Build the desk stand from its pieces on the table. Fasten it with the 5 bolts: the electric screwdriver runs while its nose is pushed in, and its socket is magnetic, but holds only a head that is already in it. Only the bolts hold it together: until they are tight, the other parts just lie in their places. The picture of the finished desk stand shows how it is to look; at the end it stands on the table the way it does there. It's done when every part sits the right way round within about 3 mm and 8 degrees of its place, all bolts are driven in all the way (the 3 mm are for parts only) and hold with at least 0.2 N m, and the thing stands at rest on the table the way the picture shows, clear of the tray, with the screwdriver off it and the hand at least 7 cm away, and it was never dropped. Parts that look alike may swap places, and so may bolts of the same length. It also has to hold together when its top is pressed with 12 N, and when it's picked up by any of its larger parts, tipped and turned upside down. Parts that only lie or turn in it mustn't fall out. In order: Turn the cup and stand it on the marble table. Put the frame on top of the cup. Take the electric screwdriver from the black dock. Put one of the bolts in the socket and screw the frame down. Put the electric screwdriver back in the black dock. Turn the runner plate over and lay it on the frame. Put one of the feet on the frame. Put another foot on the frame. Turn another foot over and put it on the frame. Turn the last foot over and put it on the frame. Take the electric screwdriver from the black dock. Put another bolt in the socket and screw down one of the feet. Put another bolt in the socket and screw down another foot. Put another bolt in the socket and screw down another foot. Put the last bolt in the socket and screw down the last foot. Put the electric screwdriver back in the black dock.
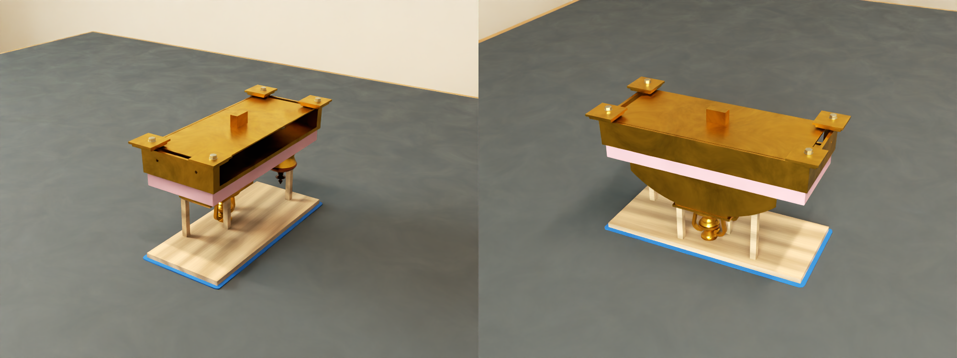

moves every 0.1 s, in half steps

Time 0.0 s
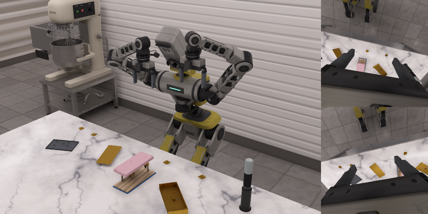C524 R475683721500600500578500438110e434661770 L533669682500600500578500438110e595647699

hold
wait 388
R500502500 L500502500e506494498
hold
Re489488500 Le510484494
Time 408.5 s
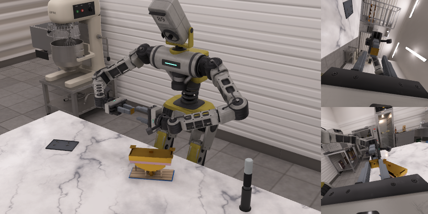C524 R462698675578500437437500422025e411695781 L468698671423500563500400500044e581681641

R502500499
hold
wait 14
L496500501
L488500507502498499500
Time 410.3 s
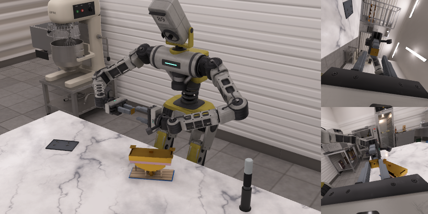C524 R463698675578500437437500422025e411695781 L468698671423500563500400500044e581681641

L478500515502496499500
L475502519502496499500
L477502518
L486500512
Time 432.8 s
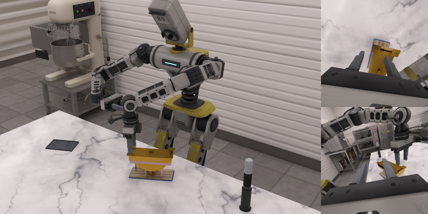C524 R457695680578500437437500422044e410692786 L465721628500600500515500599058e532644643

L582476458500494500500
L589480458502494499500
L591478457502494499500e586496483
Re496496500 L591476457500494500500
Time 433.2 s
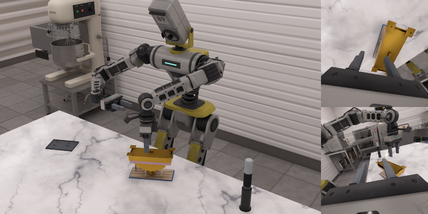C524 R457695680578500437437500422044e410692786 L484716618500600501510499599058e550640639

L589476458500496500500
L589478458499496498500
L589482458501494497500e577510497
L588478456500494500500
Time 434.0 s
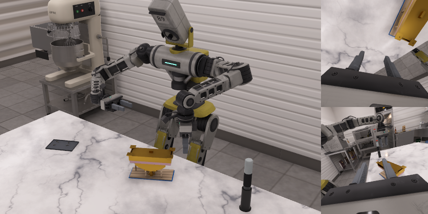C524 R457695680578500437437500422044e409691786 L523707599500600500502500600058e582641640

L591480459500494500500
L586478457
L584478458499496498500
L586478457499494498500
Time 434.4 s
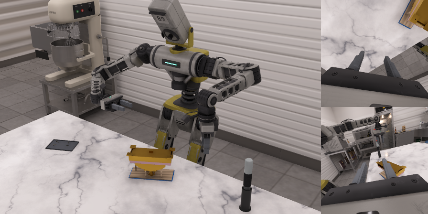C524 R457695680578500437437500422044e409691786 L542702590500600500498500600058e592643643

L586478457500494500500
L587478459500494500500
L589478458499494498500
L589478453499494498500
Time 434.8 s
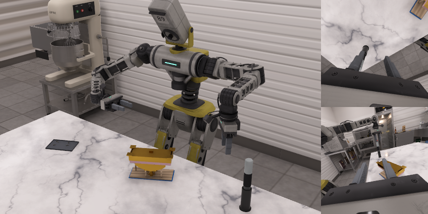C524 R457695680578500437437500422044e409691786 L562697581500600500494500600058e596645645

L583482454500494500500
L574484459
L557492471499496498500
L535506484
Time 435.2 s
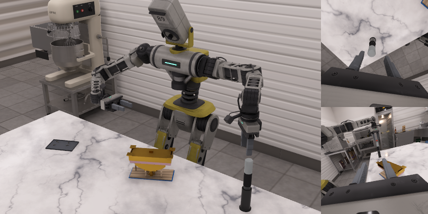C524 R457695680578500437437500422044e409691786 L578694573500600501490499599058e592645643

L516512491
L505512496
L499508498
L498504501
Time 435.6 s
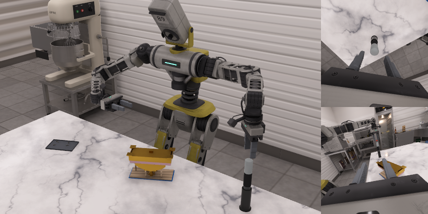C524 R457695680578500437437500422044e409691786 L580696572500600500490500599058e592646642

hold
hold
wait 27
L500502500
L500510500
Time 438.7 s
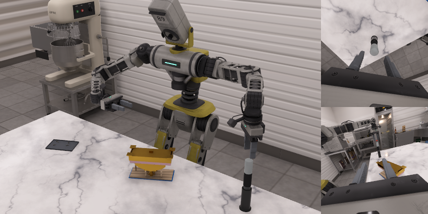C524 R457695680578500437437500422044e409691786 L580696572500600500490500599058e592646643

L500522500
L498540501
L497556499
L499568498
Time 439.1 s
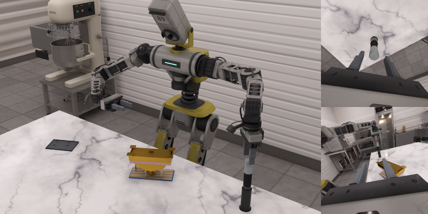C524 R457695680578500437437500422044e409691786 L579705572500600500490500599058e593649642

L502576499
L503572501
L502562499
L502544499
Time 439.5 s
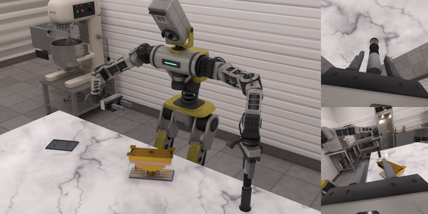C524 R457695680578500437437500422044e409691786 L580718572501600500490500599058e592654642

L500530500
L500518500
L500510500
L500504500
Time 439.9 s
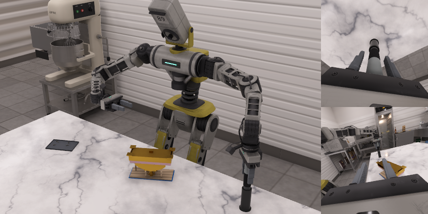C524 R457695680578500437437500422044e409691786 L580724572500600500490500599058e592656641

L500504500
L500504500502500499460
L500504500502500499460
L500504500500500500460
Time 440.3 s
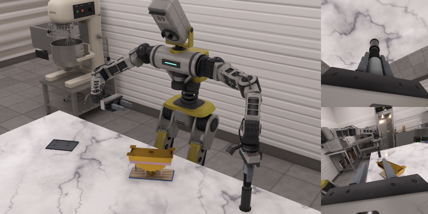C524 R457695680578500437437500422044e409691786 L580724571501600500490500599031e591656641

L499504503500500500490
L499504503500500500490
L499504503502500499490
hold
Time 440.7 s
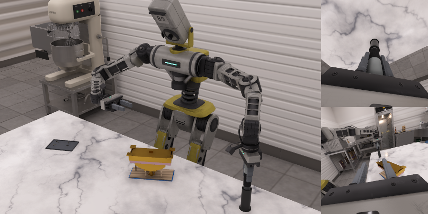C524 R457695680578500437437500422044e409691786 L580724571501600500490500599031e592656641

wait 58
L501500502
L501490502
L501474502
L500452500
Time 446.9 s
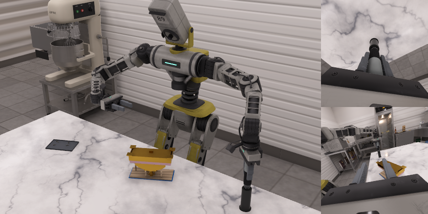C524 R457695680578500437437500422044e409691786 L580721572501600501490499599031e592655641

L500434500
L500426500
L501426502
L500432500498500501500
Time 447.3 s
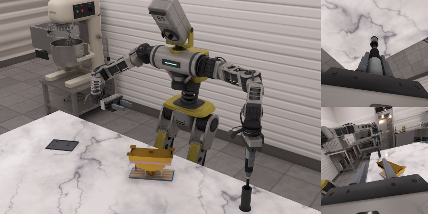C524 R457695680578500437437500422044e409691786 L580706572501600500490500599031e593650642

L493440505
L482446514
L461452531
L440464548
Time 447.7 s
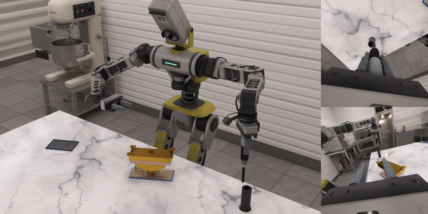C524 R457695680578500437437500422044e409691786 L574695576501600500489501599031e596647644

L428474561e526490517
L423476565
L424476567
L426476568
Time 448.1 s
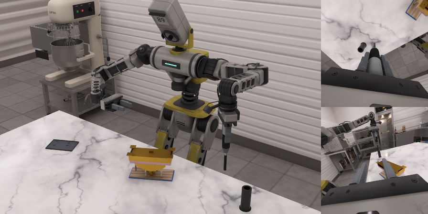C524 R457695680578500437437500422044e409692786 L558690590501600499490501599031e600645647

L426476568
L424474569
L424474567e485478495
L431478560
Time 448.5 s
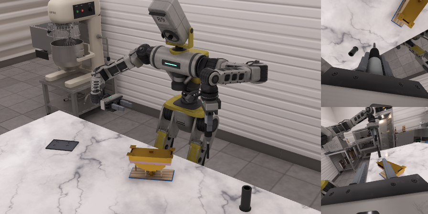C524 R457695680578500437437500422044e409692786 L542685605501600499489501599031e599643647

L443482546
L459488532
L473492519
L485496510
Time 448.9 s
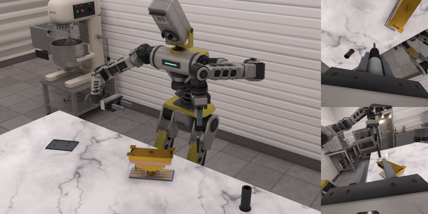C524 R457695680578500437437500422044e409691786 L534683611501600500489500599031e596640646

L491496506
hold
L499498503
hold
hold
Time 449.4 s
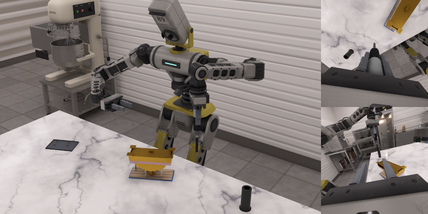C524 R457695680578500437437500422044e409691786 L533683611500600500489500599031e595640646

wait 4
B500500502
R505500496500498500500 L509498501500498500500 B500500513
R518500486500494500500 L531498503500494500500 B500500531
R533500474500490500500 L557498503500490500500 B500500547
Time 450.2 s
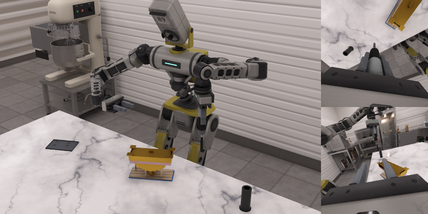C524 R461695676582500442442500418044e408692779 L542683612501600500483501599031e602641650

R538500472500488500500 L566498508501488502500 B500500557
R532498478500488500500 L554498511500488500500 B500500560
R519500488 L530498510 B500500555
R500500500 L501498502502500499500 B500500544
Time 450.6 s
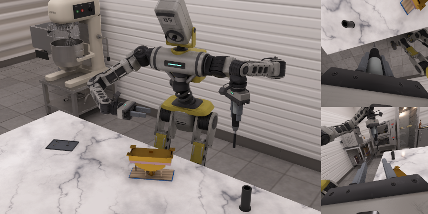C524 R483695662593500464464500407044e409694750 L577683620500600500459500591031e626646670

R480500510500506500500 L470498490502506499500 B500500527
R462500517500512500500 L447496480500512500500
R454500520500514500500 L437496478499514498500
R464500517500510500500 L448498482499510498500e464474474
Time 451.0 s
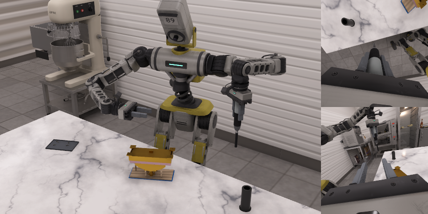C524 R483695662593500463463500407044e406693752 L576683620500600500460500592031e624641669

R483500511500506500500 L470500490500506500500
R495500504 L490498497
R498498501 L498498501
R498500501
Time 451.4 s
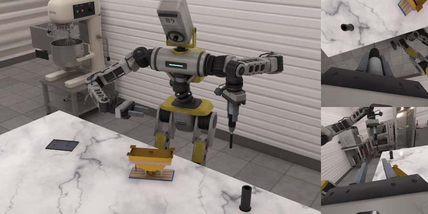C524 R479695664591500459459500409044e405692755 L570683618501600500464500593031e621639667

hold
hold
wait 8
R494502502503500501468
R483508507510500503500
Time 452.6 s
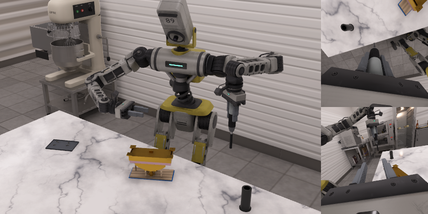C524 R478695664591500459459501409042e405692755 L570683618501600500464500593031e621639667

R466516512521502504500
R444524520533502508500
R426532525545504510500
R414538528552506511500
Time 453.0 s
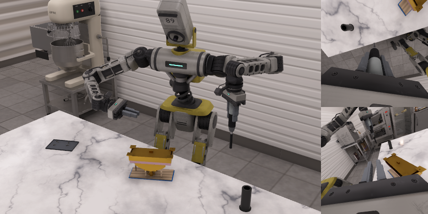C524 R467700668590515459457520412012e401684760 L570683618501600500464500593031e621639667

R411542529553510515500
R411542531553512515500
R412542533553516515500
R409542532553518515500
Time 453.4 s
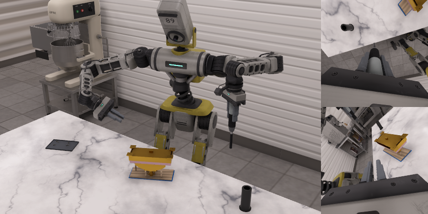C524 R450708674585537462448544427012e398675767 L570683618501600500464500593031e621640667

R408542533551522514500
R407542531549524515500
R408542533548526517500
R408542533546528518500
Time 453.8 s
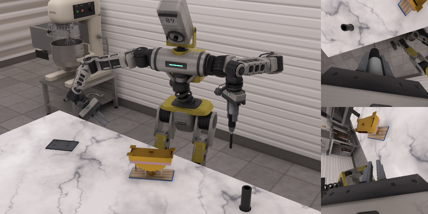C524 R427719682571562468430561462012e398671770 L570683618501600500464500593031e621639667

R406540534544530519500
R404538534542534520500e497482499
R403536532541536520500
R403536532539536521500
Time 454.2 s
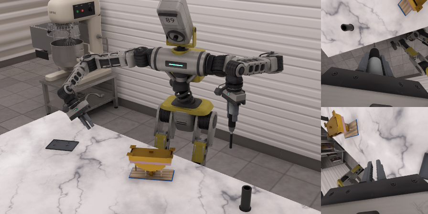C524 R406727689554580475417556501012e397668770 L570683618501600500464500593031e621639667

R406540534537538522500
R407538531534540525500
R407538531532542526500
R402536535529542525500
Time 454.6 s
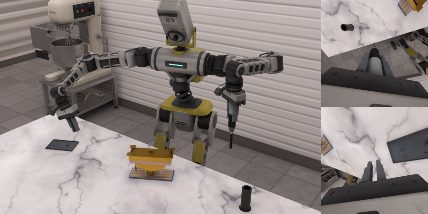C524 R386735696533593485415536539012e397668768 L570683618501600500464500593031e621639667

R400536536526544526500
R403536532523544530500
R411536529520542529500
R420534526517538526500
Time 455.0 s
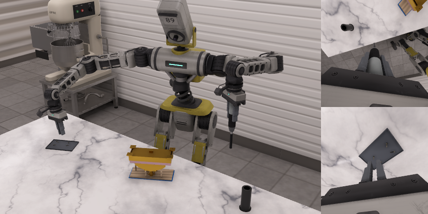C524 R365743704510599495429511569012e397669764 L570683618501600500464500593031e621639667

R439532520510528520500
R466530512505516513500
R487526505
R496518501
